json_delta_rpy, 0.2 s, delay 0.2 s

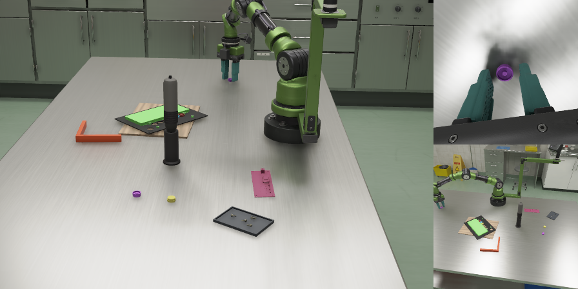R 201 -532 18, 0 0 -100, -81 58 0, 35. Camera 156 1829 712, 4 -92 -38, -100 -4 1

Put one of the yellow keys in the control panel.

{"arm": {"position": {"x": -0.1, "y": 0.1, "z": -0.4}, "rotation": {"roll": 0.1, "pitch": 0.1, "yaw": 0.0}, "grip": 0.32}}
